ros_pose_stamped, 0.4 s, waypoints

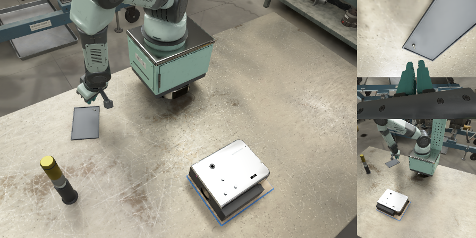R -25 -336 67, -39 -12 -91, 30 -95 0, 10. Camera 662 -489 829, -46 40 -80, 57 82 8
pose: {position: {x: -0.0254, y: -0.3357, z: 0.0666}, orientation: {x: 0.967, y: 0.147, z: -0.205, w: 0.030}}
gripper: {position: 0.0100}

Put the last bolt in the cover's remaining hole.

pose: {position: {x: -0.0227, y: -0.3347, z: 0.0192}, orientation: {x: 0.967, y: 0.144, z: -0.208, w: 0.030}}
